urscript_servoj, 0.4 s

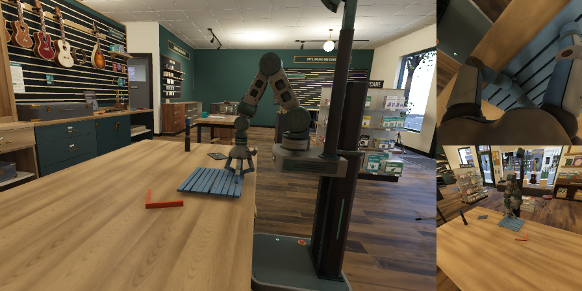R joints -78 89 23 142 -7 17 -7, 338 156 14, 0 12 -99, 100 -3 0, 0, tips 0 -7 128, 116 0 145, 0 7 127, -120 0 142. Torso joints 559. Base. Camera 289 1224 398, 14 -97 -21, -99 -15 4
servoj([-1.3586, 1.5469, 0.3944, 2.4733, -0.1224, 0.2921, -0.1302])
rq_move(255)
set_thumb([0.000, -0.007, 0.128])
set_index([0.116, 0.000, 0.145])
set_middle([0.000, 0.007, 0.127])
set_ring([-0.120, 0.000, 0.142])
set_torso([0.559])
set_base([0.000, 0.000, 0.0000])

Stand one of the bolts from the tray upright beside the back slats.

servoj([-1.3568, 1.5480, 0.3962, 2.4732, -0.1247, 0.2910, -0.1326])
rq_move(250)
set_thumb([0.000, -0.012, 0.127])
set_index([0.115, 0.000, 0.145])
set_middle([0.000, 0.012, 0.127])
set_ring([-0.119, 0.000, 0.142])
set_base([0.000, 0.000, 0.0004])
